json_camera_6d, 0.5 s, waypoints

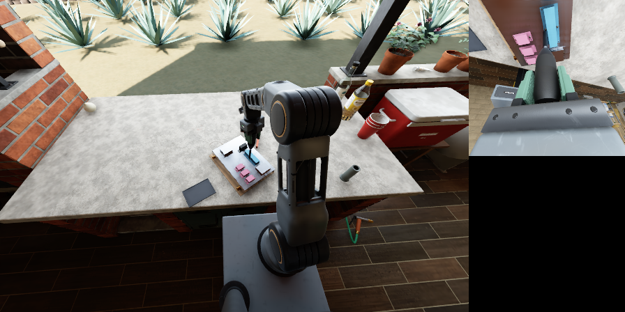R 85 -85 725, 10 69 71, 81 -47 34, 37. Base. Head -4 54. Camera 764, 0 -59 -81
{"arm": {"position": [0.085, -0.085, 0.725], "rotation": [-0.576, -0.543, 0.611, 0.811, -0.474, 0.344], "gripper": 0.037}, "base": [0.000, 0.000, 0.000], "head": [-0.069, 0.943]}

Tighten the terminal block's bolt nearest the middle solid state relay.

{"arm": {"position": [0.085, -0.084, 0.729], "rotation": [-0.576, -0.543, 0.611, 0.811, -0.474, 0.343], "gripper": 0.000}, "base": [0.000, 0.000, 0.000], "head": [-0.071, 0.943]}
